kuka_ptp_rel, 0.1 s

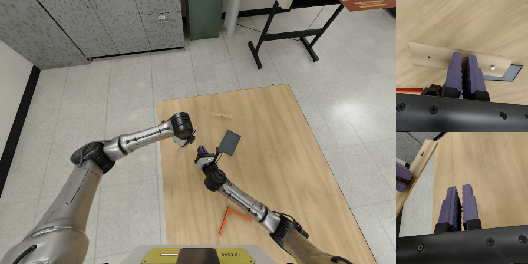R joints -1 19 -52 111 -37 -43 82, 395 -15 912, 86 33 -39, 15 -89 -43, 6. L joints 48 24 -73 105 53 -97 -53, 429 59 964, -1 0 -100, 82 -58 -1, 7. Torso joints 488. Base. Head 0 69. Camera 216 0 1612, 37 0 -93, 0 -100 0

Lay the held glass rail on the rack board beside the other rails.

R: PTP_REL {A1 -1.63, A2 -3.74, A3 -1.11, A4 -1.58, A5 -11.15, A6 -1.92, A7 1.28}
L: PTP_REL {A1 0.02, A2 -0.07, A3 0.00, A4 -0.09, A5 -0.01, A6 0.03, A7 -0.02}
L: GRIP(0.0)
